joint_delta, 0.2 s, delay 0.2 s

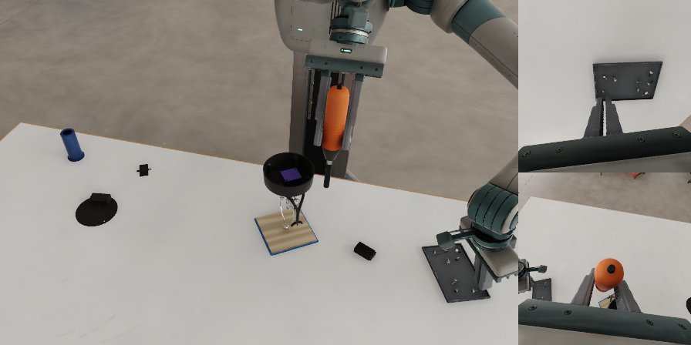R joints 112 6 -94 98 -104 86 -87, 651 89 1129, 57 0 -82, 0 -100 0, 36. L joints 70 48 -80 82 -110 97 -28, 629 444 799, -13 24 -96, -88 -47 1, 6. Torso joints 688. Base. Camera 1274 125 1626, -71 -19 -68, -26 97 -1

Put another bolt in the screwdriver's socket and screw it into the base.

R501500501500501501500490 L493496498492496490498502
